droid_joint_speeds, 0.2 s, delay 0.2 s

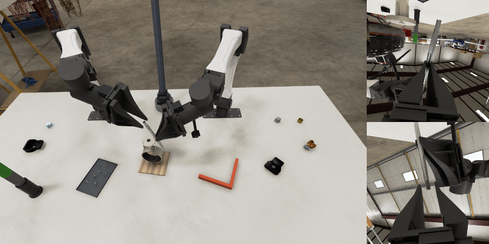R joints 27 -4 97 18 47 -8, 383 -9 304, 29 92 -26, -94 33 11, 26. L joints 25 -9 118 3 46 -21, 384 31 227, 32 -91 -27, 95 30 8, 8. Camera 752 130 717, -66 -3 -75, -1 100 -3

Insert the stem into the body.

[0.00, 0.01, 0.00, -0.03, 0.01, 0.00, 0.66, 0.00, 0.00, 0.00, 0.00, 0.00, 0.00, 1.00]
